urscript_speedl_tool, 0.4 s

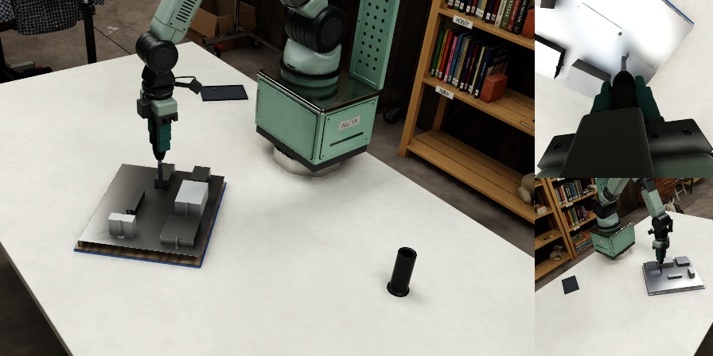R -198 761 1225, 0 100 0, -56 0 83, 33. Camera 1687, 4 57 82, 100 -7 0

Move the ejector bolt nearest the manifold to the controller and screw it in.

speedl(in_tool([0.004, -0.001, 0.003, 0.00, -0.02, -0.49]), a=5)
rq_move(255)
